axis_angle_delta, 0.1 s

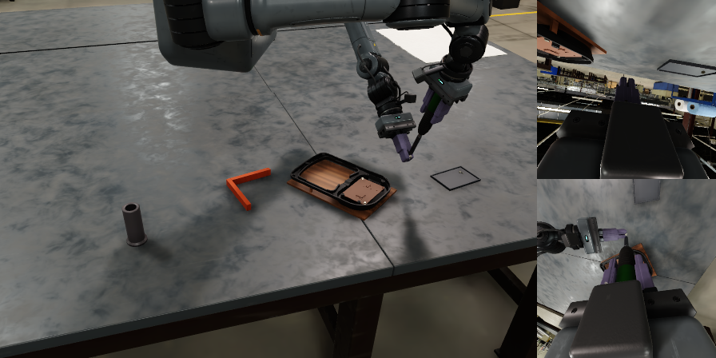R 472 129 239, -17 29 -94, 64 -69 -33, 31. L 439 194 71, 43 -69 -58, 84 54 -2, 2. Base. Camera 343 -992 758, -20 80 -56, 97 24 0

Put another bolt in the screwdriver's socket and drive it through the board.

right position: 0.0 0.0 0.1; rotation: 0.74 0.56 -0.37 0.1; gripper: 0.0
left position: -0.4 -0.1 0.0; rotation: -0.23 -0.58 -0.78 3.2; gripper: 0.0
base: 0.0 0.0 0.0
